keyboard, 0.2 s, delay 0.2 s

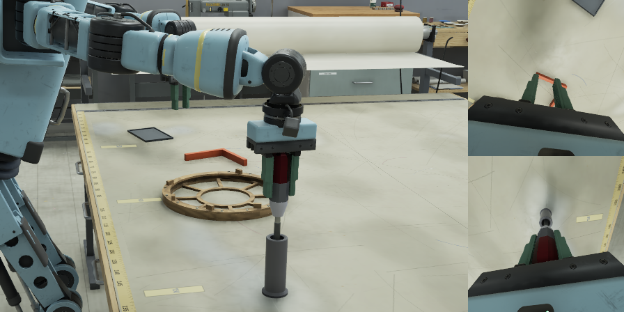R 88 421 1254, 0 100 0, -94 0 -33, 32. L -145 468 2141, 0 100 -1, 72 0 70, 30. Base. Camera 620, 1 28 96, 100 -2 0

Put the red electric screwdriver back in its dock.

R> f16 w1 x32
